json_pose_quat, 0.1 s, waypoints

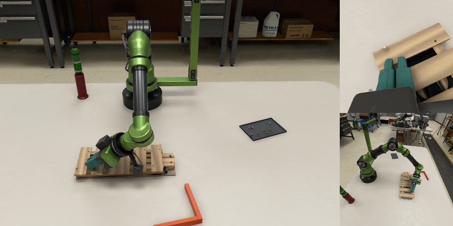R 454 -133 60, -19 -74 -65, -97 25 0, 6. Camera 1177 86 723, -83 2 -56, 3 100 0
{"arm": {"position": [0.454, -0.133, 0.060], "rotation": [0.333, 0.555, -0.718, 0.256], "gripper": 0.006}}

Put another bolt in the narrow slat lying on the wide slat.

{"arm": {"position": [0.455, -0.129, 0.059], "rotation": [0.389, 0.532, -0.689, 0.301], "gripper": 0.004}}
